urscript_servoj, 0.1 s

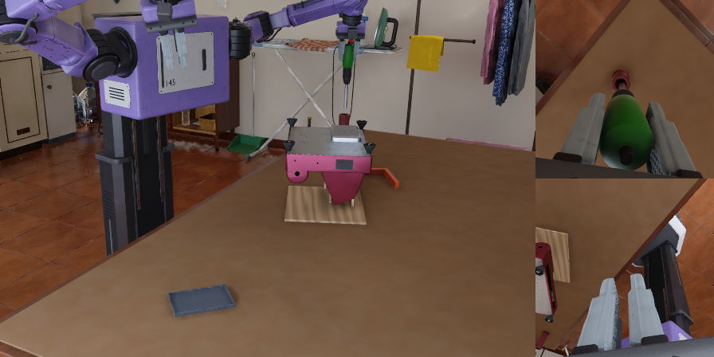R joints 140 64 66 97 2 -136 -59, 428 -295 423, -14 26 -95, -55 -83 -15, 14. L joints 86 122 111 88 -47 -140 -29, 157 737 310, -15 15 -98, 72 70 -1, 38. Torso joints 740. Base. Camera 1325 -1069 587, -61 72 -33, 76 65 1
servoj([2.4396, 1.1152, 1.1477, 1.6894, 0.0430, -2.3675, -1.0330]) # right
rq_move(218) # right
servoj([1.4940, 2.1371, 1.9298, 1.5425, -0.8151, -2.4443, -0.5086]) # left
rq_move(151) # left
set_torso([0.740])
set_base([0.000, 0.000, 0.0000])

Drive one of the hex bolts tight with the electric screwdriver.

servoj([2.4395, 1.1176, 1.1479, 1.6901, 0.0422, -2.3677, -1.0342]) # right
servoj([1.4903, 2.1379, 1.9340, 1.5438, -0.8104, -2.4467, -0.5051]) # left
rq_move(178) # left
set_base([0.000, 0.000, -0.0004])
